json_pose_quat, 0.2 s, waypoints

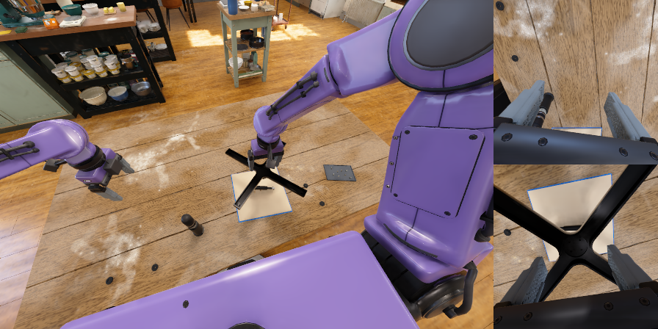R 434 -173 243, 0 0 -100, 6 100 0, 88. L 461 300 283, 0 0 -100, 97 -26 0, 88. Base. Camera 119 -19 754, 54 -15 -83, -27 -96 0
{"right": {"position": [0.434, -0.173, 0.243], "rotation": [0.002, 0.030, 1.000, 0.002], "gripper": 0.088}, "left": {"position": [0.461, 0.300, 0.283], "rotation": [0.001, 0.792, 0.610, 0.001], "gripper": 0.088}, "base": [0.000, 0.000, 0.000]}

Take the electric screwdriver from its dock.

{"right": {"position": [0.433, -0.173, 0.263], "rotation": [0.000, 0.030, 1.000, 0.002]}, "left": {"position": [0.460, 0.299, 0.283], "rotation": [0.004, 0.792, 0.611, -0.005]}, "base": [0.001, 0.000, -0.001]}
